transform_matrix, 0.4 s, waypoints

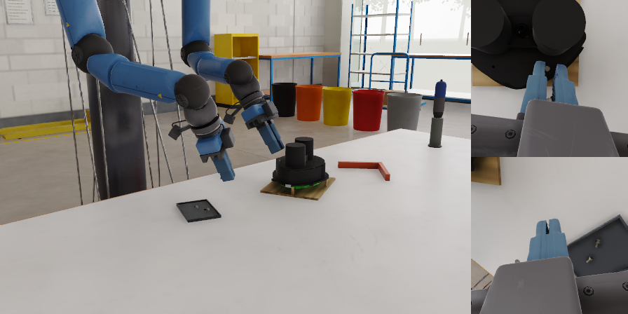R 480 -6 82, -2 42 -91, 62 -71 -34, 2. L 447 188 111, 50 15 -85, 29 -96 0, 11. Base. Camera 1276 -635 389, -75 61 -25, 64 77 -1
right matrix: 0.788 0.615 -0.018 0.480 0.563 -0.709 0.424 -0.006 0.248 -0.344 -0.906 0.082; gripper: 0.002
left matrix: 0.816 0.285 0.503 0.447 0.241 -0.959 0.153 0.188 0.526 -0.003 -0.850 0.111; gripper: 0.011
base: 0.000 0.000 0.000

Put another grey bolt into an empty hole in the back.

right matrix: 0.996 0.085 -0.010 0.479 0.078 -0.856 0.511 0.012 0.035 -0.510 -0.859 0.091; gripper: 0.000
left matrix: 0.829 -0.089 0.553 0.445 -0.053 -0.995 -0.080 0.182 0.557 0.037 -0.830 0.132; gripper: 0.013
